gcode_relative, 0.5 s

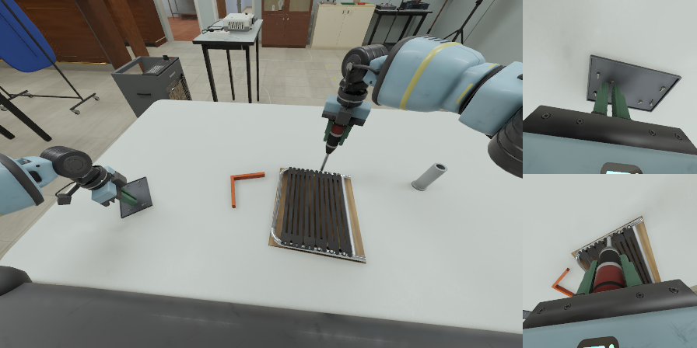R 655 -184 183, -3 1 -100, -34 -94 0, 37. L 473 471 23, 10 -14 -98, 81 58 0, 9. Base. Head 5 50. Camera 197 6 531, 64 6 -76, 8 -100 0

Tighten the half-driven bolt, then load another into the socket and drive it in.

T1 G91 G1 X-0.5 Y-0.1 Z-4.0 A0.0 B0.0 C0.0 S25.1
T2 G91 G1 X0.4 Y-0.1 Z-6.6 A0.0 B0.0 C0.0 S9.3
